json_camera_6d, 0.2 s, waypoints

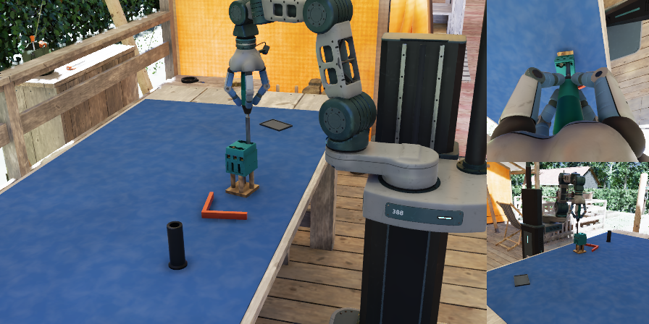R 12 -185 1762, 3 92 40, 12 39 -91, 28, tips 0 -20 156, 22 0 157, 0 27 157, -24 0 157. Base. Camera 823, -3 -92 -40
{"arm": {"position": [0.012, -0.185, 1.762], "rotation": [0.992, -0.075, 0.099, 0.120, 0.391, -0.912], "gripper": 0.028, "thumb": [0.000, -0.020, 0.156], "index": [0.022, 0.000, 0.157], "middle": [0.000, 0.027, 0.157], "ring": [-0.024, 0.000, 0.157]}, "base": [0.000, 0.000, 0.000]}

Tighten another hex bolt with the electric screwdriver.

{"arm": {"position": [0.012, -0.183, 1.763], "rotation": [0.992, -0.074, 0.099, 0.120, 0.392, -0.912], "gripper": 0.013, "thumb": [0.000, 0.005, 0.140], "index": [-0.018, 0.000, 0.129], "middle": [0.000, -0.015, 0.129], "ring": [0.016, 0.000, 0.129]}, "base": [0.000, 0.000, 0.000]}
